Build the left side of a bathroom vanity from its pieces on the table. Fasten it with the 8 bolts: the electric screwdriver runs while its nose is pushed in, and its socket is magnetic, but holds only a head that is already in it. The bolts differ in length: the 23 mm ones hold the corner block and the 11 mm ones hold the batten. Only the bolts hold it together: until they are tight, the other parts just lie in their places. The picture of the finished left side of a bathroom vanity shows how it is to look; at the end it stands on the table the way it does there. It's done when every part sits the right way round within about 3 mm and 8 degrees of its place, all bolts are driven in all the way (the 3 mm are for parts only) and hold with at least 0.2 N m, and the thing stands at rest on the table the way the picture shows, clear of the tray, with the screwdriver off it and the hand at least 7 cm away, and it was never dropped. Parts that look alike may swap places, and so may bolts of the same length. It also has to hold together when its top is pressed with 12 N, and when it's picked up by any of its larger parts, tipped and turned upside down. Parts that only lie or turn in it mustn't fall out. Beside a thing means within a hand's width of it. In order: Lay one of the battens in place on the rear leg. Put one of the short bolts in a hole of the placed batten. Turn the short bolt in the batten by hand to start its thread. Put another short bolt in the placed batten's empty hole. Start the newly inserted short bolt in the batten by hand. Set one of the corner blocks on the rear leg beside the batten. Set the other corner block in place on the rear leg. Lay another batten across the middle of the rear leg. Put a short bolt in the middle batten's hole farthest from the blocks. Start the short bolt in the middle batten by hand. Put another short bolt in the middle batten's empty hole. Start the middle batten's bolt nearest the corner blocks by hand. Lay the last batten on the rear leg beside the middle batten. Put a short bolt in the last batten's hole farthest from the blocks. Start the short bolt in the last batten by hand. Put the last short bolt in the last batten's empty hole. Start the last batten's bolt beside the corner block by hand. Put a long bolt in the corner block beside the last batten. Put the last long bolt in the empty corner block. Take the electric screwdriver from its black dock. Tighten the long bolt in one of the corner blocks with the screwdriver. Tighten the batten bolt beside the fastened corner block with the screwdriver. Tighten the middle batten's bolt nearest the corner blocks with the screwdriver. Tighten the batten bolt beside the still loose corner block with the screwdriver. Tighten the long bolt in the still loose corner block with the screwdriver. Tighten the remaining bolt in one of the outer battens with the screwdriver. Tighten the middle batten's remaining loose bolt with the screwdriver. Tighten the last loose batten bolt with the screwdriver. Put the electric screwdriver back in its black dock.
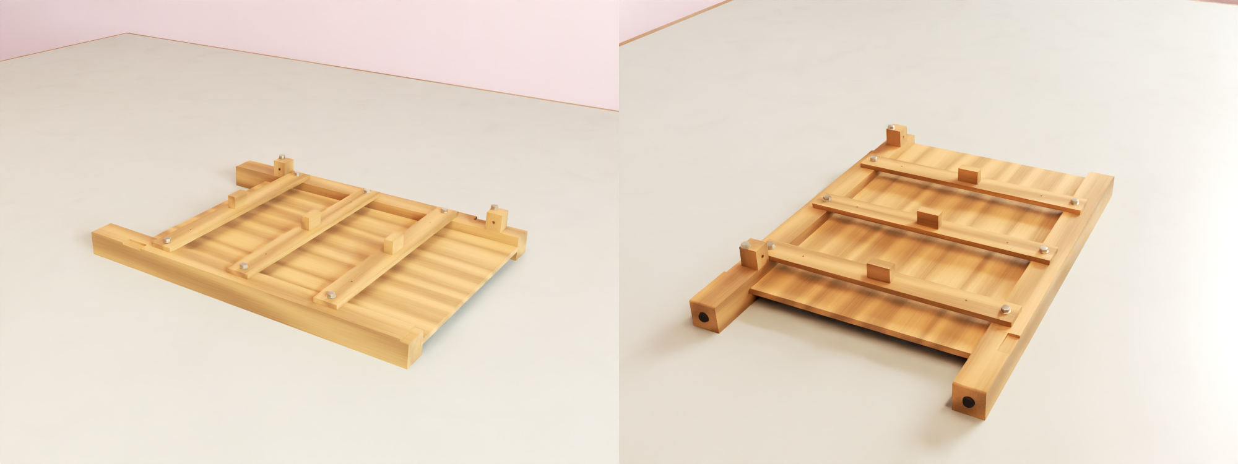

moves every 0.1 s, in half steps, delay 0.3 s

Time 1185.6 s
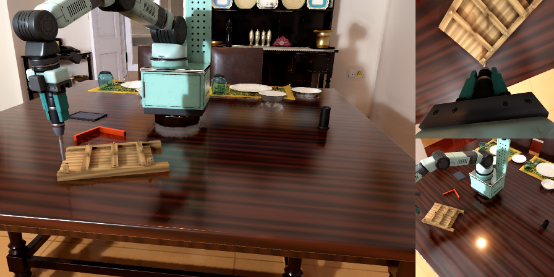C519 R402562468504599510592500460031e428481535

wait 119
R502500504
R503502507
R503502509
R503504509
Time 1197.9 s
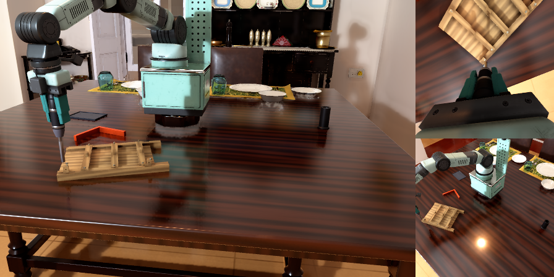C519 R402562468504599510592500460031e428481535

R503504509
R503502509
R502500504
R500502500
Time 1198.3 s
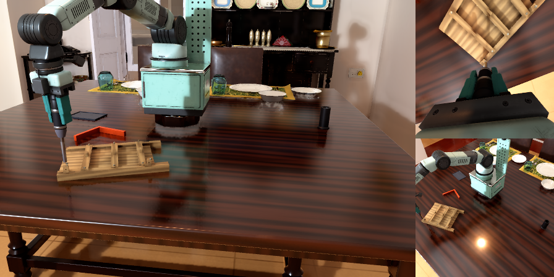C519 R403563470504599510592500460031e429478536

hold
R500502500
hold
R500502500
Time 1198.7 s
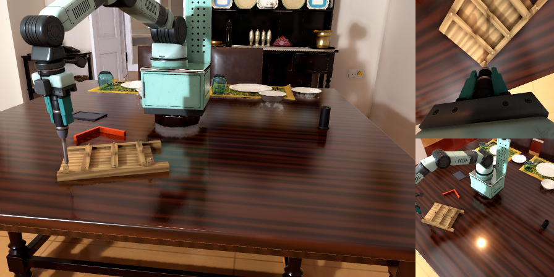C519 R403564471504599510592500460031e429478536

hold
R500502500
hold
R500502500
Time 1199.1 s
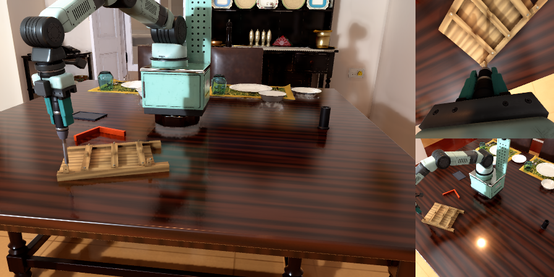C519 R403564471504599510592500460031e429478536

R501502498
hold
hold
R500500500
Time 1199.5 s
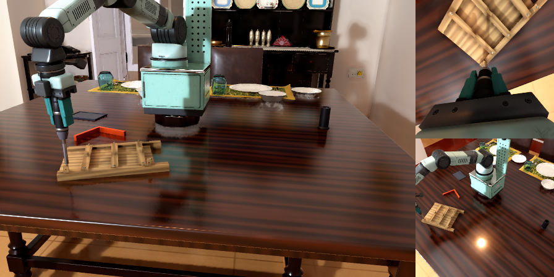C519 R403564471504599510592500460031e429478536

hold
hold
hold
hold
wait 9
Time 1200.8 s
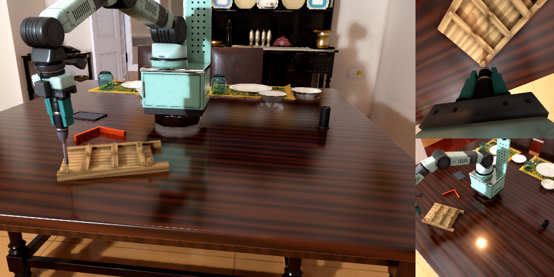C519 R403564471504599510592500460031e429479536

hold
hold
hold
hold
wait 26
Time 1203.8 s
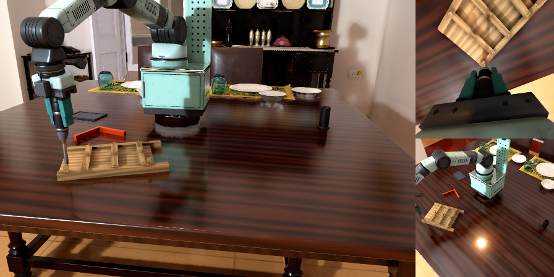C519 R403564471504599510592500460031e429479536

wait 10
R500504500
R500506500
R500508500
R502508501
R502508501
hold
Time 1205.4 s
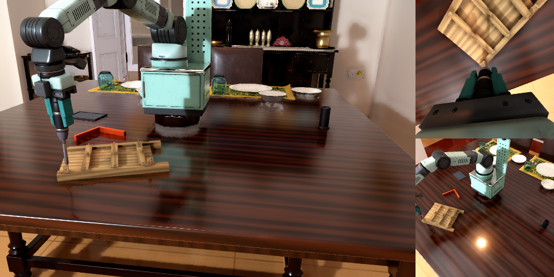C519 R403565471504599510592500460031e429479536

hold
R500508500
hold
hold
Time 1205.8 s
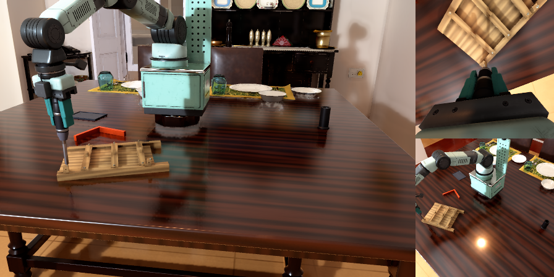C519 R403565471504599510592500460031e429479536

hold
R502508501
hold
hold
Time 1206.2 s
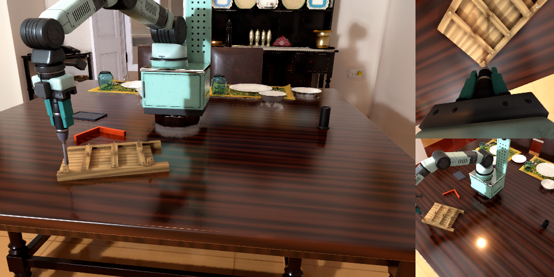C519 R403565471504599510592500460031e429479536

R500508500
hold
hold
hold
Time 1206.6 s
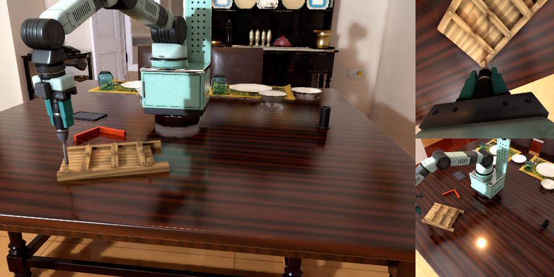C519 R403565471504599510592500460031e429479536

hold
hold
hold
hold
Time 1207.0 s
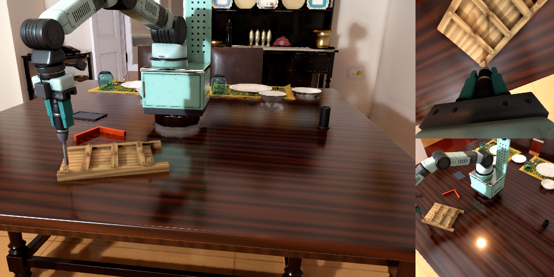C519 R403565471504599510592500460031e429479536

hold
hold
hold
hold
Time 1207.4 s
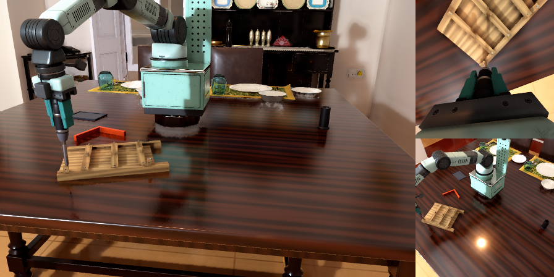C519 R403565471504599510592500460031e429479536

hold
hold
hold
hold
